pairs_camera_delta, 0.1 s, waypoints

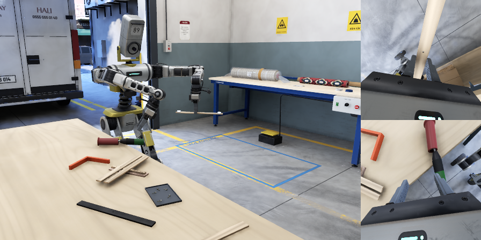R -224 37 1637, -53 84 12, -15 -24 96, 66. L 103 -55 1980, 1 97 24, -18 23 -96, 26. Base. Camera 1306, -1 -97 -24

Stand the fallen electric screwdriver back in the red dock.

R: position x=+0 y=+0 z=-1 rotation rx=+0.0 ry=-0.4 rz=-0.5 grip=+1 | L: position x=+0 y=+1 z=-1 rotation rx=+0.1 ry=+0.0 rz=+0.1 grip=-10 | base forward=-72 left=+0 turn_left=+0.1
